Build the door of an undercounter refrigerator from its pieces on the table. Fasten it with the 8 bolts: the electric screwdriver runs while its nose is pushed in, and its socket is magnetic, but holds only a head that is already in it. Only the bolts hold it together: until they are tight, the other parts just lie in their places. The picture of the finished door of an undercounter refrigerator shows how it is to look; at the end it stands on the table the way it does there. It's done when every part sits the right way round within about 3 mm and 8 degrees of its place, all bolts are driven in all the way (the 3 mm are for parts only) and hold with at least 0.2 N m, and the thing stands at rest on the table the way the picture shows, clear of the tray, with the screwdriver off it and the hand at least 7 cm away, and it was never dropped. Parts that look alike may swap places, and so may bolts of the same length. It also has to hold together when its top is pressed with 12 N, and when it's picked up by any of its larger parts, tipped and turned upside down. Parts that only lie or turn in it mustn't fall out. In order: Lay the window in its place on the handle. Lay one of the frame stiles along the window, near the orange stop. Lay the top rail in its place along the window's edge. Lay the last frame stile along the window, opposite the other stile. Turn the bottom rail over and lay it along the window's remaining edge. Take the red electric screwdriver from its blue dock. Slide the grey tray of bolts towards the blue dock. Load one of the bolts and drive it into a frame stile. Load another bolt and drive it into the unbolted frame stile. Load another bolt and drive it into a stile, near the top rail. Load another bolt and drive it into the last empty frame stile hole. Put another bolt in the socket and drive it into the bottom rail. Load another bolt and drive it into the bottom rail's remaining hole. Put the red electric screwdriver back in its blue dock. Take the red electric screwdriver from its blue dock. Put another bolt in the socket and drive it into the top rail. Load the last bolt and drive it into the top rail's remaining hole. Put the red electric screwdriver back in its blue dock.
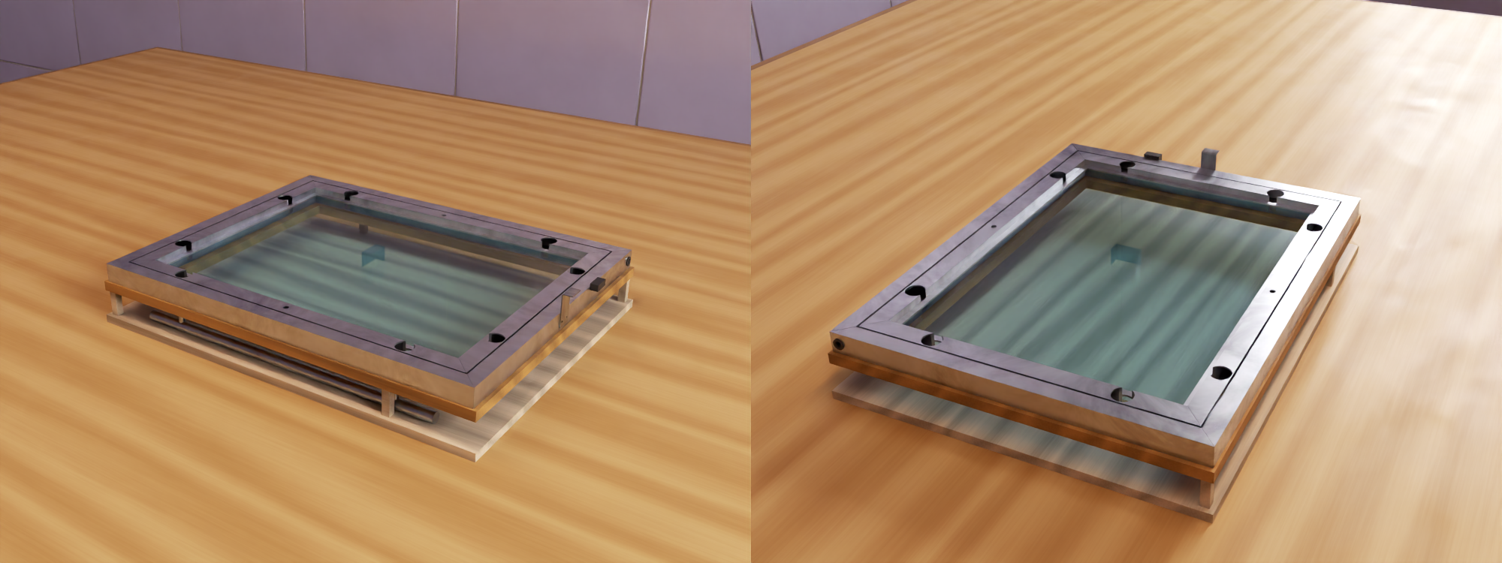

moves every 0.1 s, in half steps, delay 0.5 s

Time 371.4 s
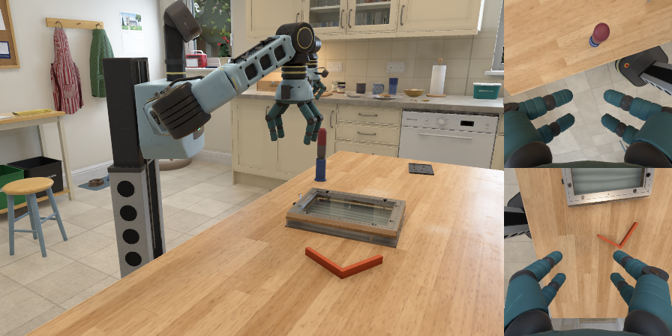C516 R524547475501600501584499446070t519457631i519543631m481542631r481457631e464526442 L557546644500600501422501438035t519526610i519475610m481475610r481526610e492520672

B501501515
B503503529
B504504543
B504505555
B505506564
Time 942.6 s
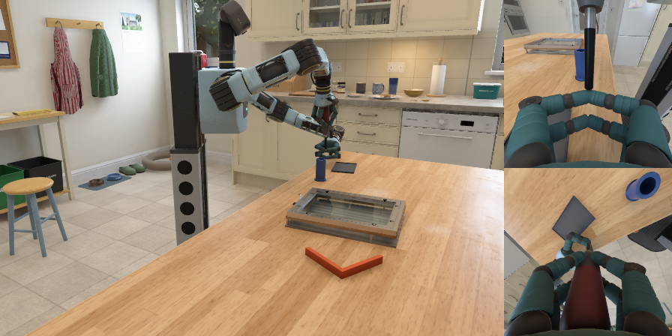C516 R576569652512597522408519466007t519489629i519512629m481512629r481489629e541502568 L580607657462525411408500539000t519505608i519496608m481495608r481505608e529566719

R499498503506574517500i503481490m503483491r503520489 L497498499
R498498501506574517500i503481490m503483491r503520489 Li500514486m500514488r500486488
R499498498508572516500i503481490m503483491r503520489
R496500497508572516500i503481490m503483491r503520489e494488514
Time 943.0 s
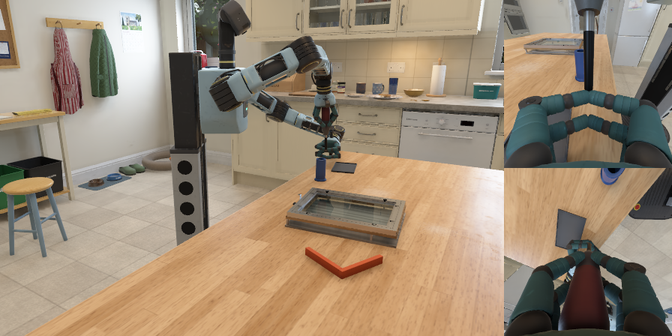C516 R576570651512597521401510510007t519488629i519512629m481512629r481489629e540500569 L580606657462526411408500539000t519505608i519496608m481495608r481505608e529566719

R496500497506554513500i503481490m503483491r503520489
Ri503481490m503483491r503520489
Ri503481490m503483492r503520489
Ri503481490m503483492r503520489
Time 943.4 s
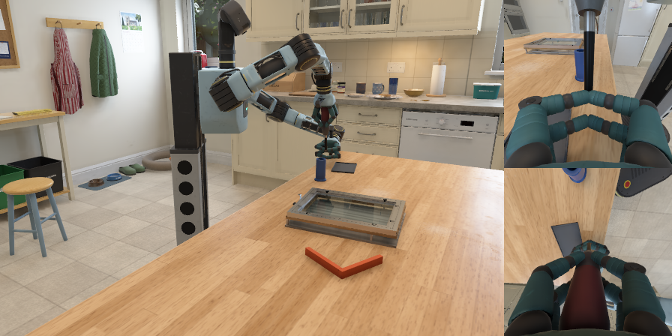C516 R576570651511597520414499552007t519488629i519512629m481511629r481489629e539498571 L580607657462526411408500539000t519505608i519496608m481495608r481505608e529566719

Ri503481490m503483492r503520489
Ri503481490m503483491r503520489
Ri503481490m503483491r503520489
Ri503481490m503483491r503520489
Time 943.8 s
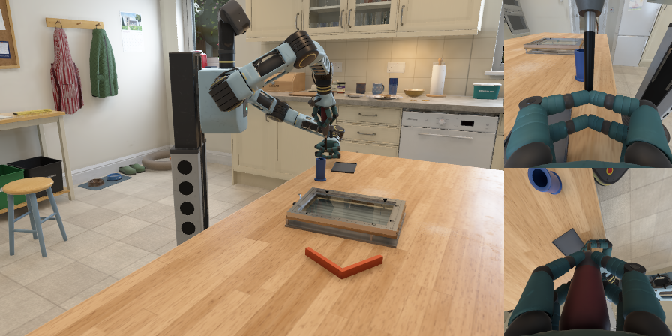C516 R576570651510598520437491577007t519488629i519512629m481511629r481489629e538496573 L579607657462525411408500539000t519505608i519496608m481495608r481505608e529566719

Ri503481490m503483492r503520489
Ri503481490m503483492r503520489
Ri503481490m503483492r503520489
Ri503481490m503483492r503520489
Ri503481490m503483492r503520489
Ri503481490m503483492r503520489
Ri503481490m503483492r503520489
Ri503481490m503483492r503520489
Rt498510496i503481490m503483492r503520489
Ri503481490m503483492r503520489
Ri503481490m503483492r503520489
Ri503481490m503483492r503520489
Ri503481490m503483492r503520489
Ri503481490m503483491r503520489
Ri503481490m503483491r503520489
Ri503481490m503483492r503520489 Lt500492495
Ri503481490m503483492r503520489
Ri503481490m503483492r503520489
Ri503481490m503483492r503520489 Lt500496497i500508492m500508494r500492494
Ri503481490m503483491r503520489 Lt500500499i500501499m500501499r500499499
Ri503481490m503483491r503520489 Lt500502500i500498500m500498500r500502500
Ri503481490m503483491r503520489 Lt500504500i500496500m500496500r500504500
Ri503481490m503483492r503520489 Lt500510500i500489500m500491499r500508499
Ri503481490m503483492r503520489 Lt500512501i500487501m500492500r500508500
Ri503481490m503483492r503520489 Lt500510501
Ri503481490m503483491r503520489 Lt500503501i500496501m500496501r500504501
R499494498i503481490m503483491r503520489 Lt500499500
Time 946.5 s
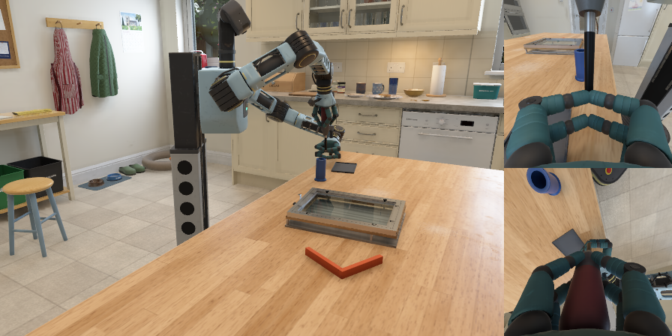C516 R576570651510598520437491577007t519488629i519512629m481511629r481489629e538496573 L580607657462525411408500539000t519506608i519496608m481494609r481507609e529566719

R498492496i503481490m503483491r503520489 Lt500498500
R498488496i503481490m503483491r503520489
R495480494i503481490m503483491r503520489
R494474492i503481490m503483491r503520489
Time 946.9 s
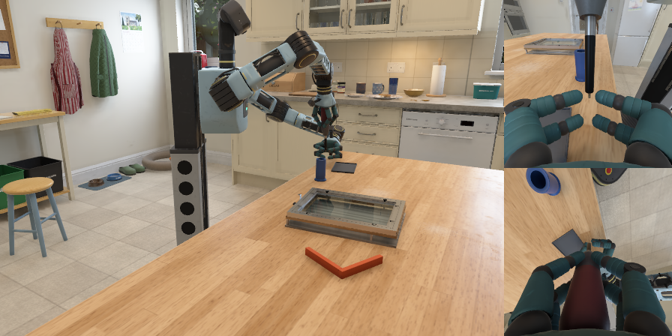C516 R576570651510598520437491577007t519488629i519512629m481511629r481489629e538496573 L580606657462525411408500539016t519517609i519485609m481486608r481514608e529566719

R494472492i503481490m503483491r503520489
R495476494i503481490m503483492r503520489
R496484495i503481490m503483492r503520489
Ri503481490m503483492r503520489
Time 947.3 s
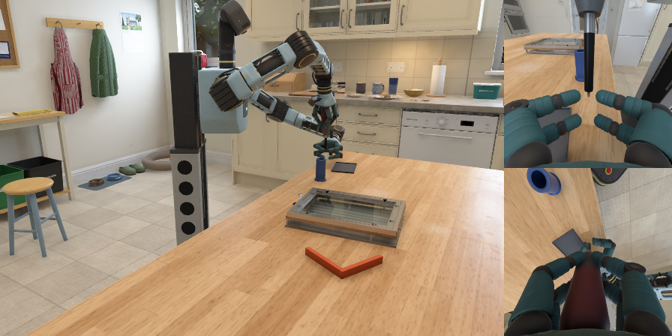C516 R576570651510598520437491577007t519488629i519512629m481511629r481489629e538496573 L580607657462526411408500539016t519516609i519484609m481484609r481516609e529566719

Ri503481490m503483491r503520489
Ri503481490m503483491r503520489
Ri503481490m503483491r503520489
Ri503481490m503483492r503520489
